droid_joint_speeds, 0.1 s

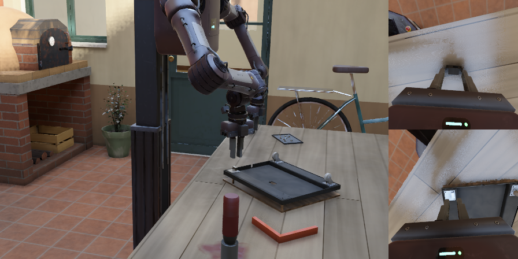R joints 35 40 -82 112 -76 -49 16, 252 -113 861, 0 -1 -100, 67 74 -1, 18. L joints 30 81 -93 82 -32 -1 74, 214 542 785, -8 2 -100, 29 96 0, 42. Torso joints 879. Base. Camera 531 -1649 1367, -26 93 -26, 96 28 1

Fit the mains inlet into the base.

[0.22, 0.04, -0.20, 0.13, -0.03, 0.11, 0.20, 0.84, -0.02, -0.06, -0.01, -0.08, 0.03, 0.02, -0.01, 0.62, -0.010, 0.000, 0.000, 0.00]
